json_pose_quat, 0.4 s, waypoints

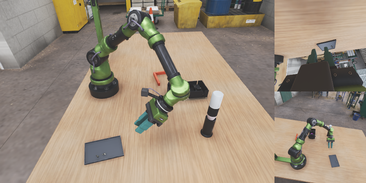R 220 -344 69, -68 -12 -72, 16 -99 1, 26. Camera 260 -793 579, -7 80 -60, 100 5 -5
{"arm": {"position": [0.220, -0.344, 0.069], "rotation": [0.035, 0.925, 0.075, -0.371], "gripper": 0.026}}

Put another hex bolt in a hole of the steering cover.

{"arm": {"position": [0.102, -0.418, 0.043], "rotation": [0.046, 0.861, 0.077, -0.501]}}
